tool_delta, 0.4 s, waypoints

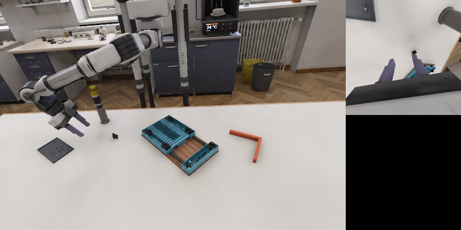R -421 474 601, 46 89 9, 16 -18 97, 46. Base. Camera 573, -5 58 81, 100 8 0

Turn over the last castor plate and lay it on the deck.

R445546567492465453500
